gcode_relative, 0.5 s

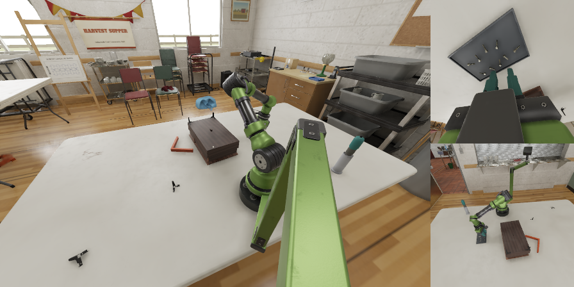R 102 -378 44, 16 15 -98, -47 88 6, 24. Camera 16 421 561, 33 -73 -60, -91 -41 0

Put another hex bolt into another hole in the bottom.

G91 G1 X3.5 Y1.2 Z-13.2 A-4.9 B1.6 C-3.2 S9.9
